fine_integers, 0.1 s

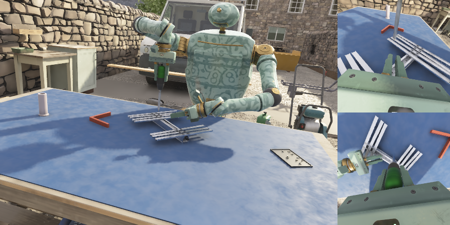R 551 -175 253, 1 1 -100, 16 -99 -1, 34. L 543 -100 87, 7 -93 -36, -99 -4 -9, 9. Base. Camera 1591 230 457, -90 -31 -31, -35 93 9
55060,-17511,25281,-31237,-2541,-112,3449,54271,-10013,8737,14787,-15171,11192,922,0,0,0

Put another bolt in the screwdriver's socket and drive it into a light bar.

55575,-14431,24846,-31145,-2542,-171,2450,53721,-4389,8418,14796,-17357,10879,961,0,19,-1
